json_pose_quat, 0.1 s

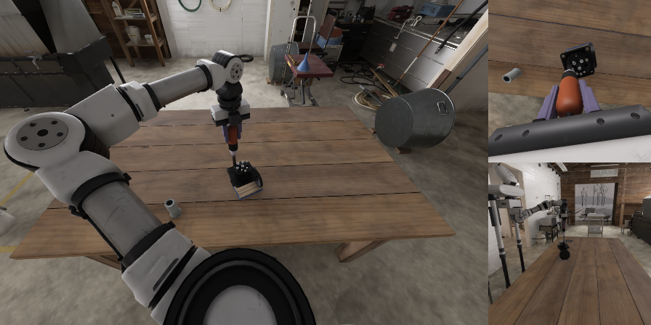R 720 13 1081, 0 -1 -100, 34 -94 1, 34. Base. Camera 249 -4 1472, 67 -3 -75, -5 -100 0
{"arm": {"position": [0.720, 0.013, 1.081], "rotation": [0.004, 0.985, 0.175, -0.001], "gripper": 0.034}, "base": [0.000, 0.000, 0.000]}

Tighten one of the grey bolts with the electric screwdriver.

{"arm": {"position": [0.720, 0.013, 1.078], "rotation": [0.005, 0.985, 0.174, -0.001], "gripper": 0.000}}
